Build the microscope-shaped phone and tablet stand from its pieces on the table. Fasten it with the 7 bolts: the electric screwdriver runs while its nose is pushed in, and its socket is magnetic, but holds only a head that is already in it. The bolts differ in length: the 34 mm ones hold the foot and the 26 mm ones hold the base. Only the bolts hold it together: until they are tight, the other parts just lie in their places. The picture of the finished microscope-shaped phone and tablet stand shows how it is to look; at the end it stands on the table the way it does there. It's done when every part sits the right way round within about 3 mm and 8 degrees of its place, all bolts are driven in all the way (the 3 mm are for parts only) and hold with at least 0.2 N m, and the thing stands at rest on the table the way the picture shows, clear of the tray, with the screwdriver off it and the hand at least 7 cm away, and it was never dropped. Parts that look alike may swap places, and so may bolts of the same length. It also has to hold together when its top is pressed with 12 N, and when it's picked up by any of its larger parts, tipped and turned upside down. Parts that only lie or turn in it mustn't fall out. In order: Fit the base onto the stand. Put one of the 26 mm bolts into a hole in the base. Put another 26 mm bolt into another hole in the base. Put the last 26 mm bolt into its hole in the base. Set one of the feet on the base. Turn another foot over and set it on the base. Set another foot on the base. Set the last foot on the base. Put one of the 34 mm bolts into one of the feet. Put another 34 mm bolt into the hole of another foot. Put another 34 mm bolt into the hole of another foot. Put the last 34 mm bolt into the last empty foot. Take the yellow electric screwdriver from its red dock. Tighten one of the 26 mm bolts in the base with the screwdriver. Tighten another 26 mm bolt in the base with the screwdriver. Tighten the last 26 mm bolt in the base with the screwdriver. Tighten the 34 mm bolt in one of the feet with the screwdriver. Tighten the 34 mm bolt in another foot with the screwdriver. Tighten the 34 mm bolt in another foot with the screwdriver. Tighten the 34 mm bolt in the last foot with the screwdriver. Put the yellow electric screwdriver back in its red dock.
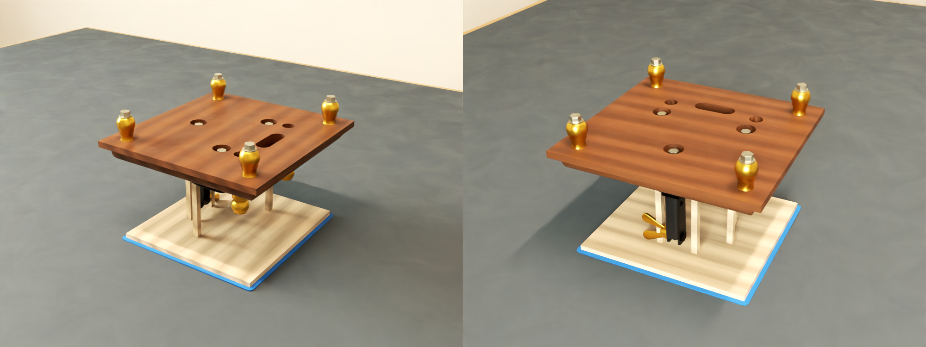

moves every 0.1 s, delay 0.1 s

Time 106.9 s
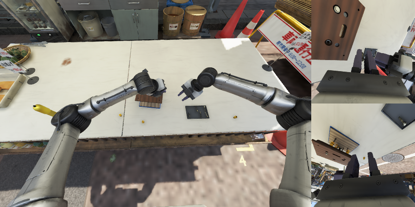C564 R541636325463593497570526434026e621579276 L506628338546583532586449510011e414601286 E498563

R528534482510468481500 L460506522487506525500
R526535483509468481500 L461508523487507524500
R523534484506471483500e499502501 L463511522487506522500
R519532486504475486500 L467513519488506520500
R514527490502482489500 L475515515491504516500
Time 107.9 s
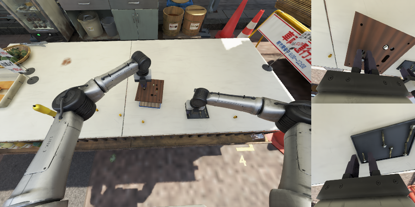C564 R558661315501600499600499495026e620583276 L480638352499600500600501503011e426588293 E498563

hold
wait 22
R500500500500500500497
R500501500 L500501500
R500502500500501500504 L500502500
R500504500 L500503500
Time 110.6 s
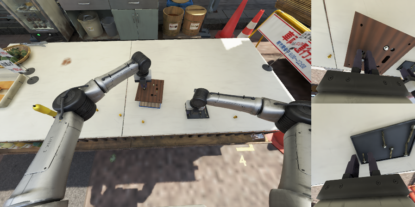C564 R558661315501600500600499495026e620583276 L480638352499600500600501503011e426588293 E498563

R500505499500502500500 L500503500
R500507499500502500494
R501507499
R501507500500501500497
R500507500
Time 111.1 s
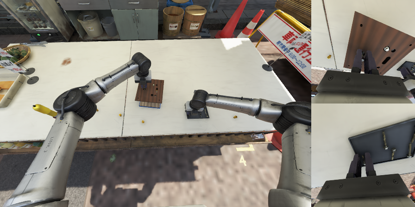C564 R558664315501600499600499492011e620585276 L480639352499600500600501503011e426588293 E498563

R500506500
R500504500
R500502500
hold
R499501500500500500497
R499501500500500500497
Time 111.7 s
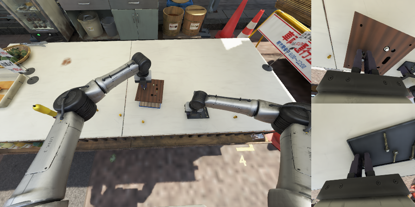C564 R558666315501600499600499491011e619586276 L480639352499600500600501503011e426588293 E498563

R500501500500500500497
R501501500500500500497
hold
hold
hold
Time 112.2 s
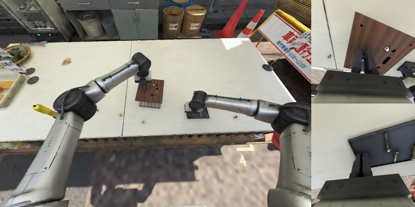C564 R558666315501600499600499491004e620586276 L480639352499600500600501503011e426588293 E498563

hold
R501501500500500500504
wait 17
L500501500
L500502500
hold
L500502500
L500502500
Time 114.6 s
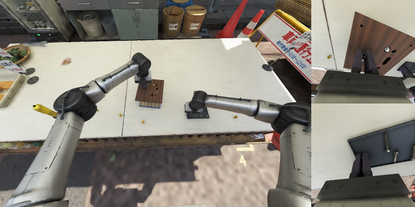C564 R558666315500600499600499491004e620586276 L480640352499600500600501503011e426589293 E498563

hold
L500501500
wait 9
L500501500
L500503500
L500505500
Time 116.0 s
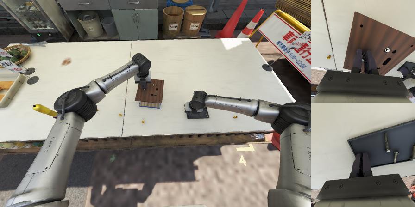C564 R558666315500600499600499491004e620586276 L480640352499600500600501503011e426589293 E498563

L501507500
L501507500
L501506500
L500505500
L500503500500500500515
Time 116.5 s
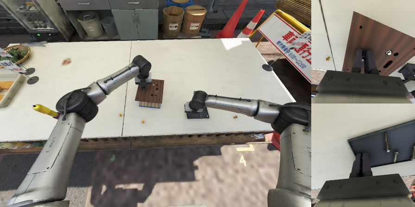C564 R558666315501600499600499491004e620586276 L480644352499600500600501503011e427591292 E498563

L500502500500500500506
hold
hold
hold
hold
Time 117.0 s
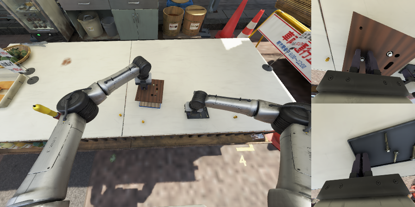C564 R558666315501600499600499491004e620586276 L480644352499600500600501503017e427591292 E498563

hold
hold
hold
hold
hold
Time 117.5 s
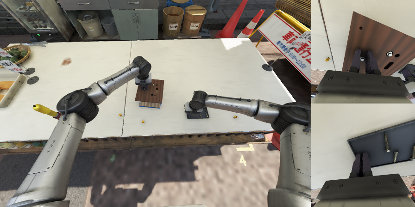C564 R558666315501600499600499491004e620586276 L480644352499600500600501503017e427591292 E498563

hold
hold
hold
hold
hold
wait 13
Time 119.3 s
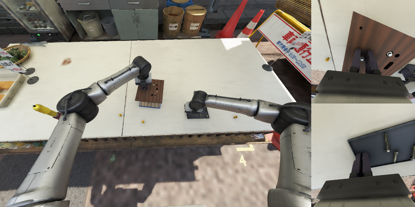C564 R558666315501600499600499491004e620586276 L480644352499600500600501503017e427591292 E498563

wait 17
R501500500 L501499500
R501496500 L501496500
R499490501500502501500 L502492498501500499500
R494482504500506504500 L505487496503499496500
R488476507499512507500 L509482492505497492503
R481471511497519511500e501491501 L516479486508496488500
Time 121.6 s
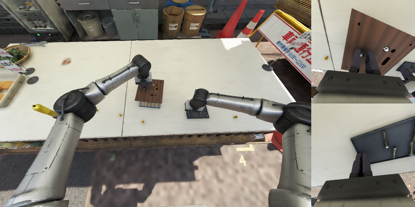C564 R556661316497600499599503485004e620585276 L482640351502600503600497504017e425590292 E498563

R475467514495526515500 L522477480510495483500
R471465517494529518500 L527476476512494479500
R470465517492531519500 L530477474513493476503
R468466518489531519500 L532479472513494475495e477518486
R469468518487529518500 L533482473512494475500
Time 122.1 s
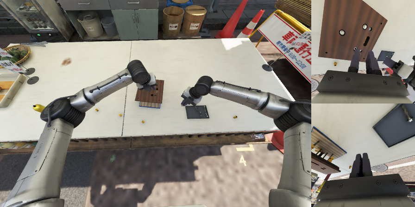C564 R540642325464593497571525434004e619583277 L497628338538588527590458510020e410597286 E498563

R470472518487526517500 L535485475511494475500
R475478515489522514500e492500507 L535490479510495477500
R482486511492515510500 L533497486508497482500
R489492507495509506500 L528504494506498487500
L521507501504499492500
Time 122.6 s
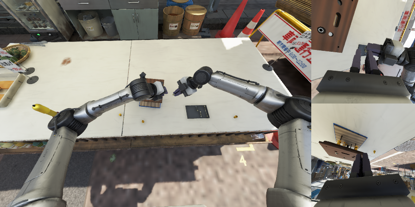C564 R528631332444583497539523411004e615582280 L515623330563564543569428507015e411610281 E498563

R499500501499501501500 L515509504e510507498
R500500500 L508507504500500499500
L504504503
hold
hold
